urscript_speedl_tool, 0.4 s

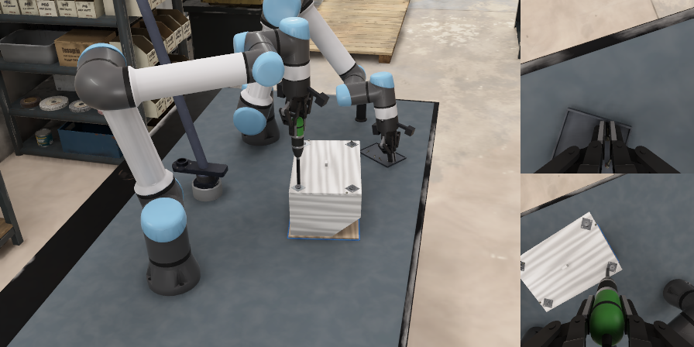R 57 789 1510, 0 100 0, -60 0 -80, 35. L 399 1112 1866, 14 98 -16, -60 -4 -80, 6. Camera 1143, -3 53 85, 100 6 0

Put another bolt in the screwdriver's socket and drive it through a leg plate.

speedl(in_tool([0.000, 0.000, 0.000, 0.00, 0.00, 0.00]), a=5) # right
rq_move(180) # right
speedl(in_tool([-0.009, 0.002, -0.001, 0.01, -0.22, -0.01]), a=5) # left
rq_move(232) # left
